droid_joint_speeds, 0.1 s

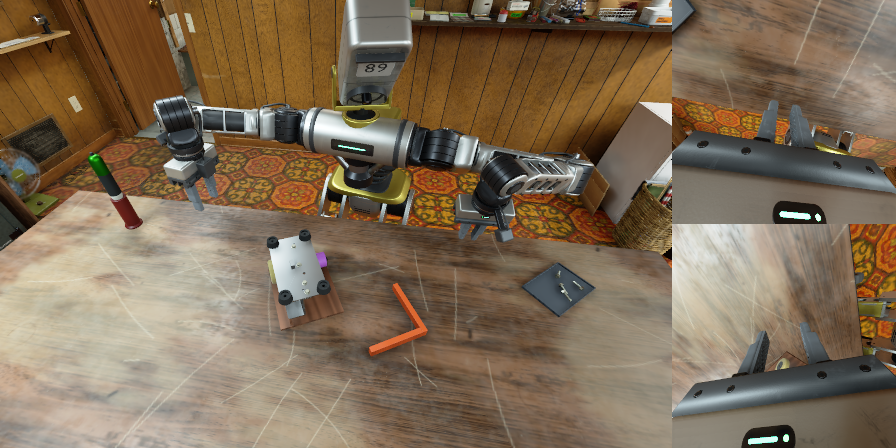R joints 106 62 -78 109 -73 112 -38, 379 -280 174, 0 0 -100, -100 0 0, 44. L joints 134 95 -111 136 -63 115 60, 210 333 102, -24 -5 -97, 20 -98 1, 18. Torso joints 229. Base. Camera 822 219 635, -69 -26 -68, -34 94 -1

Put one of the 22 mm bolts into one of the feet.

[0.02, 0.01, 0.02, 0.02, 0.02, 0.02, 0.02, 0.60, -1.31, 0.06, 1.31, 0.01, -0.02, 0.01, -0.20, 0.84, -0.006, 0.000, 0.000, 0.00]
